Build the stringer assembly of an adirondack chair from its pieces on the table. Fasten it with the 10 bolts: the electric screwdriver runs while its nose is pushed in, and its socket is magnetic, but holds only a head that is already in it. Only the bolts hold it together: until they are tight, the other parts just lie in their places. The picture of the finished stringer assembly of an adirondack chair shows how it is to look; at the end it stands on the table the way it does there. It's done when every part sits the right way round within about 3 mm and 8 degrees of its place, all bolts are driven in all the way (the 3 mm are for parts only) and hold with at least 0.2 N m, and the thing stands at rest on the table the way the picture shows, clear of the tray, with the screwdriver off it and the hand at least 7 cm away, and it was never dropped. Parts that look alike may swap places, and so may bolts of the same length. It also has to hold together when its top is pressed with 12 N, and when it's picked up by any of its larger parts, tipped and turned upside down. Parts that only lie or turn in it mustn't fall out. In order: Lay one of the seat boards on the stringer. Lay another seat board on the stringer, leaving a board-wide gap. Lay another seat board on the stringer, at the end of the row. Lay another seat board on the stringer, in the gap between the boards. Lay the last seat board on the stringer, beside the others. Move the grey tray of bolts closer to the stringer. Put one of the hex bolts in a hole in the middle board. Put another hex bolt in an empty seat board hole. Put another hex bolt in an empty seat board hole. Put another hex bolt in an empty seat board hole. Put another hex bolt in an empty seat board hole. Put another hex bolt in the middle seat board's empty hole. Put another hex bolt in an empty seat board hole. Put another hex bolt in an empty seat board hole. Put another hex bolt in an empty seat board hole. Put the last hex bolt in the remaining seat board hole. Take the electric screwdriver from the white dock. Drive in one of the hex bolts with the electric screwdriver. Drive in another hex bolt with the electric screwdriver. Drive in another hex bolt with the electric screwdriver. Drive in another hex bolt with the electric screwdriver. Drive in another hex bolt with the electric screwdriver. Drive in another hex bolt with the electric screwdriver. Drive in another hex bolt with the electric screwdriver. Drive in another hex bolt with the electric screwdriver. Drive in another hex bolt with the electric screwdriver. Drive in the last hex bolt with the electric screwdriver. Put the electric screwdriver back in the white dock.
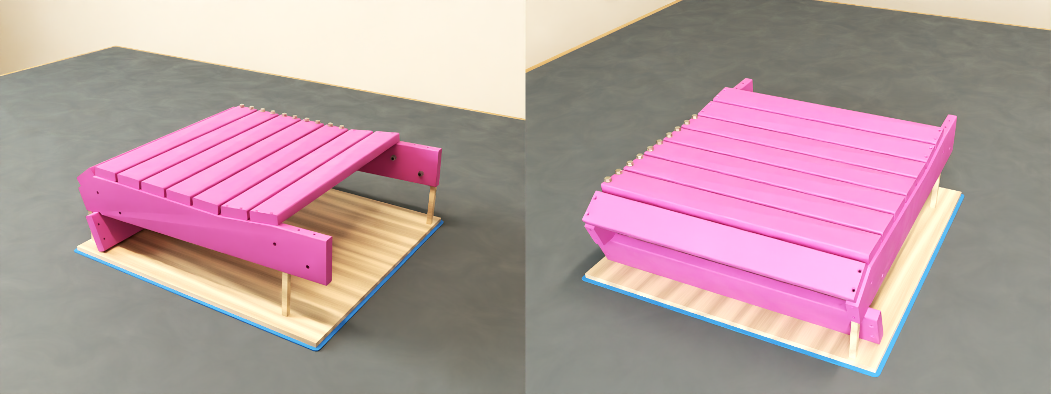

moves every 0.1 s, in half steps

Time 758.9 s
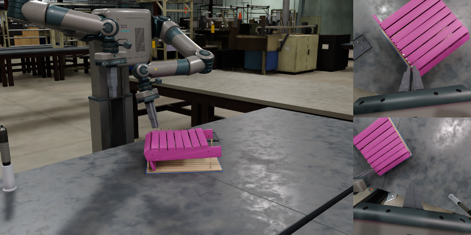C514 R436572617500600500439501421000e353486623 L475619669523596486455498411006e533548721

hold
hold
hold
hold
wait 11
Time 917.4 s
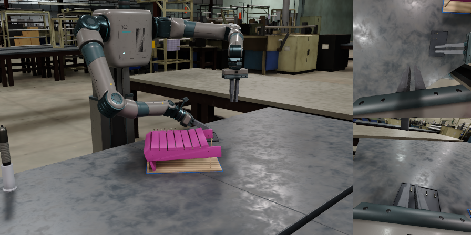C514 R545640727586550513515500401015e425588663 L577605745500600500403500477012e582515827

R503514504
R503518504
R501516503
R499512502
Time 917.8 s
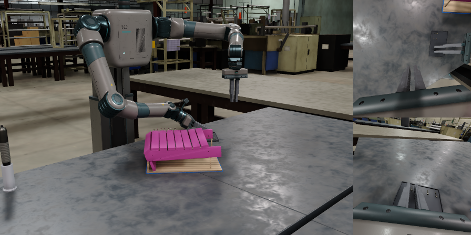C514 R546643727586550513515500401015e425590665 L577605745500600500403500477012e582515827

R499508502
hold
hold
hold
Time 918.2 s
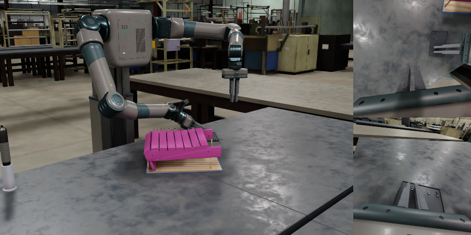C514 R546644727586550513515500401015e425590665 L577605745500600500403500477012e582515827

R496502498500500500485
hold
hold
hold
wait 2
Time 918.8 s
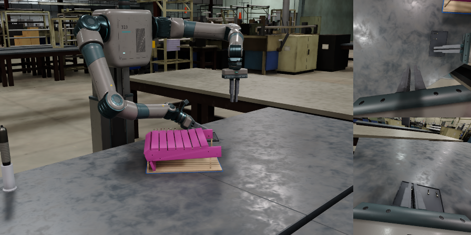C514 R546644727586549513515500401006e425590665 L577605745500600500403500477012e582515827

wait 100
R497498501
R496486500
R494466499501500503500
R495438493500500504500
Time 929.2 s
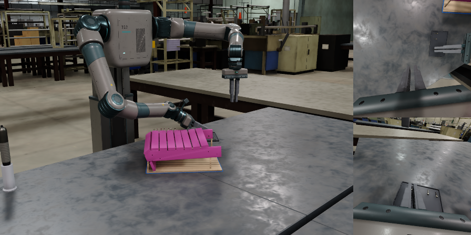C514 R546641727586550513515500401006e425589665 L577605745500600500403500477012e582515827

R491414482504502509500
R482396469506502519500e533422425
R469390455511504528500
R456396444514504539500
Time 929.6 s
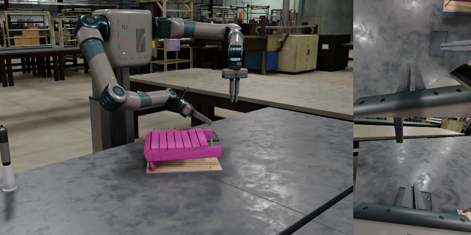C514 R543626722581557514513505401006e429580655 L577605745500600500403500477012e582515827

R448410438516506544500
R443428431516508548500
R442442428517510551500
R440454427516510553500
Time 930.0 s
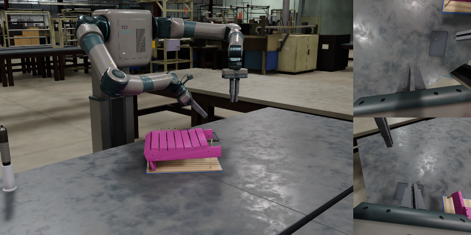C514 R536616712566574516506516401006e433561641 L577605745500600500403500477012e582515827

R440460427514512552500
R442466424513514554500
R443470422511514553500
R443474422511516553500
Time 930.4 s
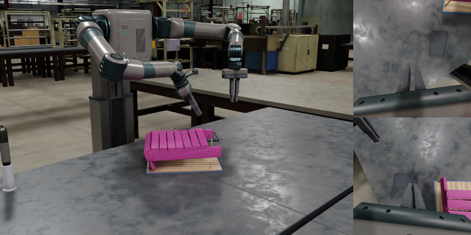C514 R527611701544588518494522403006e435544633 L577605745500600500403500477012e582515827

R442480424510516552500
R440486423507516553500
R441490425505516552500
R442496428503516551500
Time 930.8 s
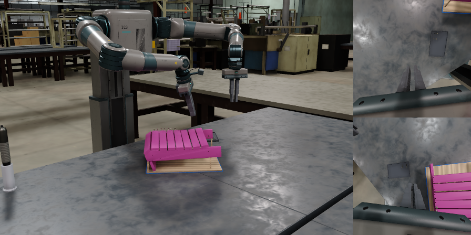C514 R519609689521596518480523405006e435533629 L577605745500600500403500477012e582515827

R442502428503518551500
R441508425501518552500
R443512426499518551500
R447516433496516547500
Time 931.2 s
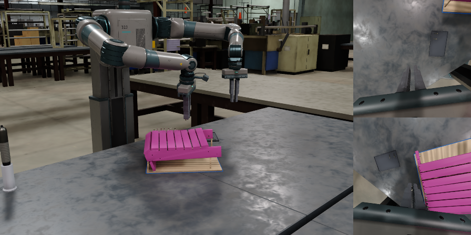C514 R510611678496598519466516407006e437529629 L577605745500600500403500477012e582515827

R454522441495514540500
R461526453496512534500
R469530464495508527500
R477530475497506519500
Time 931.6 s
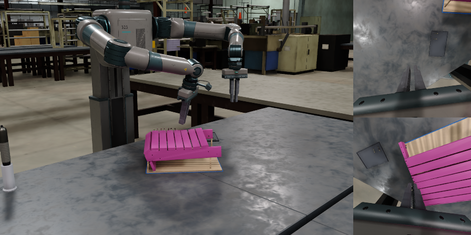C514 R505615670479596517458507410006e440529631 L577605745500600500403500477012e582515828

R485526486
hold
hold
hold
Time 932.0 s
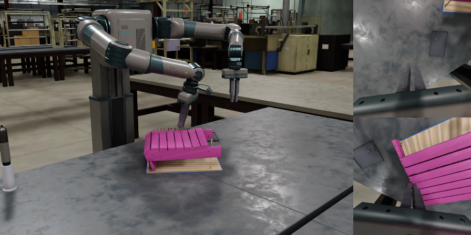C514 R504618669477596517457505410006e441531632 L577605745500600500403500477012e582515828

R498500499
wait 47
R496500500
R494500499
R494502499
R496504500
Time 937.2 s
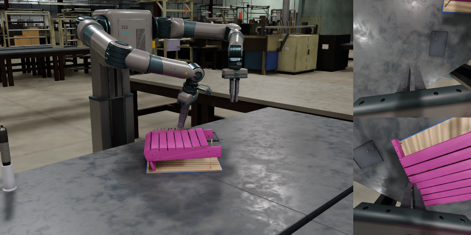C514 R504618669477596517457505410006e441531631 L577605745500600500403500477012e582515828

R497506501
R498506499
R498506499
R498506499
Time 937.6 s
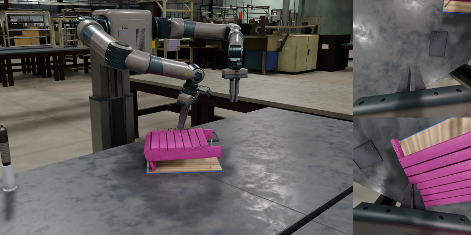C514 R504619669477596517457505410006e441532632 L577605745500600500403500477012e582515828

R497506501
R496506498
R497498501
hold
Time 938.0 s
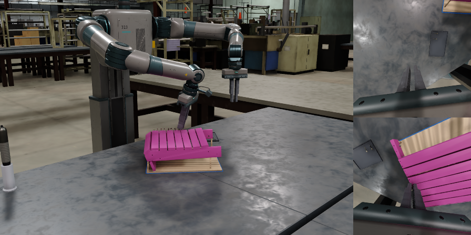C514 R504619669476596517457506410006e441532632 L577605745500600500403500477012e582515828

hold
hold
hold
hold
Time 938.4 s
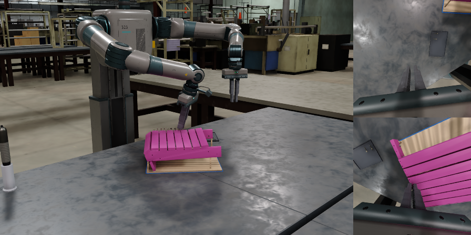C514 R504619669477596517457505410006e441532632 L577605745500600500403500477012e582515827

hold
hold
hold
hold
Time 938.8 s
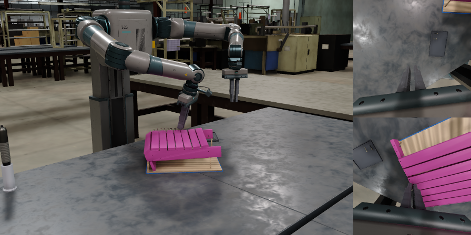C514 R504619669477596517457505410006e441532632 L577605745500600500403500477012e582515828

hold
hold
hold
hold
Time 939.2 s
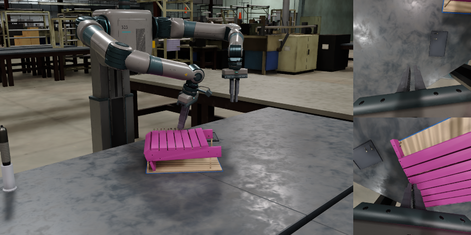C514 R504619669477596517457505410006e441532632 L577605745500600500403500477012e582515828

hold
hold
hold
hold
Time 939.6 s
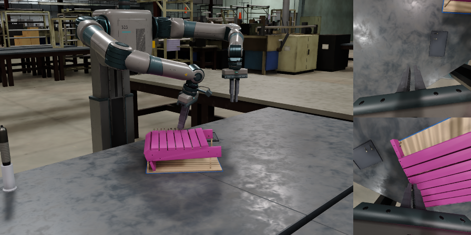C514 R504619669477596517457505410006e441532632 L577605745500600500403500477012e582515828

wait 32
R496498498
R496496498
R495494497
R494494499
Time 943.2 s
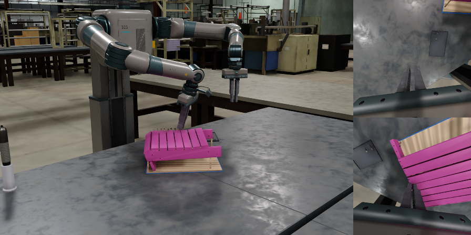C514 R504619668477596517457505410006e441532632 L577605745500600500403500477012e582515828

R493498501
R495502502
R496504503
R496504503
